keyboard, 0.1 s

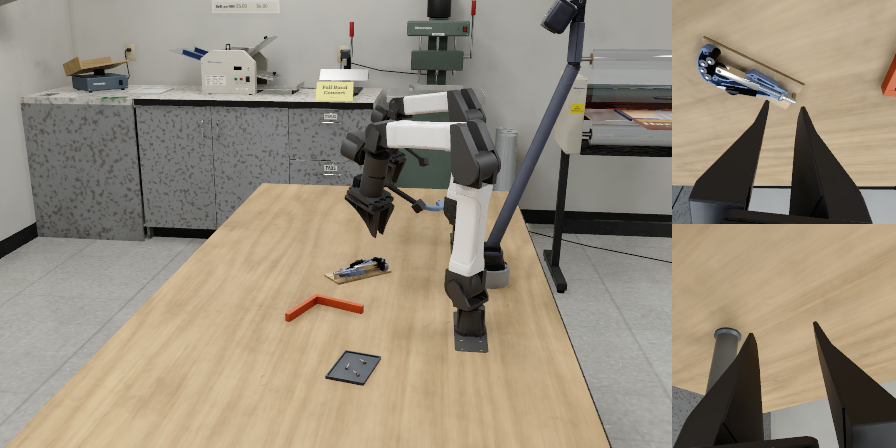R 180 554 2241, -27 95 18, -52 2 -86, 44. L 102 532 1644, -13 95 28, -70 11 -70, 23. Camera 693, 0 30 95, 100 0 0

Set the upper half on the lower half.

R> d8 f5 w12 k1 e7 L> r3 s8 e6 j3 z2
